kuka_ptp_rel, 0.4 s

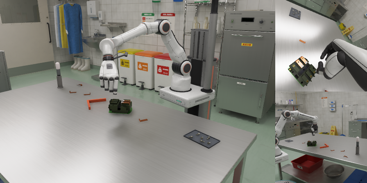R joints 7 27 82 13 75 -102, 684 41 135, -6 -7 -100, 47 88 -9, 2, tips 24 49 155, 26 84 157, 9 61 105, -14 57 94, -30 55 84. Torso joints 375. Base. Camera 1361 1174 598, -57 -76 -33, -80 60 -1

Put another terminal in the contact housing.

PTP_REL {A1 0.01, A2 -0.07, A3 0.07, A4 0.02, A5 -0.01, A6 -0.02}
GRIP(1.8)
SET_base({forward 47.7, left -97.0, turn_left 7.83})
